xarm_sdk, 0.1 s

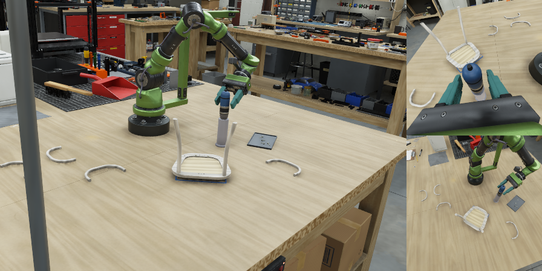R 303 109 172, 14 -81 -57, -98 -17 0, 56. Camera 1208 -1032 596, -62 70 -36, 73 68 6
arm.set_servo_cartesian([302.6, 108.8, 171.7, -179.7, -55.6, -80.3])
arm.set_gripper_position(507)

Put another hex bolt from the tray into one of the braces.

arm.set_servo_cartesian([302.5, 110.0, 172.6, -179.8, -55.6, -80.2])
